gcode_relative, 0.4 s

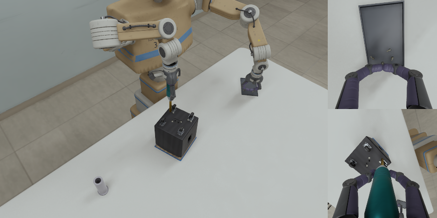R 348 -222 292, 1 2 -100, -86 51 0, 25, tips 0 -22 146, 0 20 146. L 456 319 23, -8 10 -99, 80 60 0, 0, tips 0 8 130, 0 -6 130. Base. Camera 875 -719 1038, -49 43 -76, 67 74 -2

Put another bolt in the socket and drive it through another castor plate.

T1 G91 G1 X1.1 Y8.5 Z34.4 A1.5 B0.0 C-1.0 S10.6
T2 G91 G1 X-4.7 Y-5.9 Z13.6 A0.0 B0.1 C21.1 S0.0
